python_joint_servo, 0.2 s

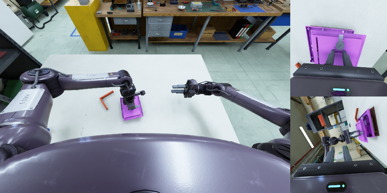R joints 40 65 -70 87 -23 68 -40, 454 -176 260, 0 100 0, -23 0 -97, 26. L joints 73 30 -102 99 -73 -18 -99, 408 95 103, 0 1 -100, -97 -24 0, 25. Torso joints 815. Base. Head 0 60. Camera 122 -2 749, 50 0 -87, 0 -100 0
right.servo_j([0.705, 1.141, -1.222, 1.518, -0.401, 1.187, -0.692])
right.gripper.move(0.026)
left.servo_j([1.276, 0.519, -1.772, 1.720, -1.267, -0.310, -1.720])
left.gripper.move(0.025)
torso.move(0.815)
base.move(0.000, 0.000, 0.000)
head.move(0.000, 1.048)

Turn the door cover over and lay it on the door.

left.servo_j([1.279, 0.496, -1.771, 1.630, -1.248, -0.283, -1.786])
left.gripper.move(0.000)
head.move(0.000, 1.049)
